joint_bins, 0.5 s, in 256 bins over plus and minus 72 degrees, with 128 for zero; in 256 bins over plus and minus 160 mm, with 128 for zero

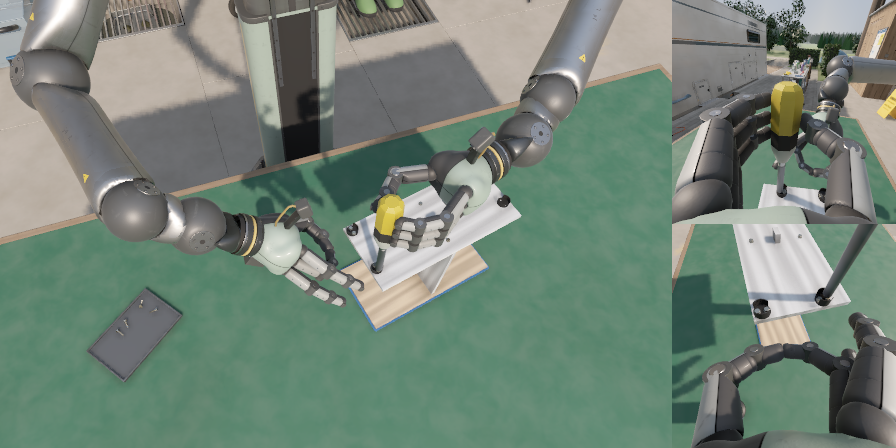R joints 31 39 -32 87 -69 3 107, 550 -115 944, 12 78 -61, 99 -6 13, 0, tips 0 -8 128, 23 77 145, 0 4 130, -23 78 145. L joints 57 40 -84 92 4 25 151, 605 -54 1112, 26 -97 1, -97 -26 -3, 27, tips 0 24 145, 23 -20 146, 0 -20 146, -23 -20 147. Torso joints 842. Base. Camera 863 -233 1634, -46 18 -87, 33 94 2

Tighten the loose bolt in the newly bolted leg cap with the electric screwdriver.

128 128 128 128 128 128 128 0 128 128 128 128 128 128 128 128 128 128 128 128 128 127 128 126 128 129 129 24 128 128 128 128 128 128 128 128 128 128 128 128 128 128 128 128
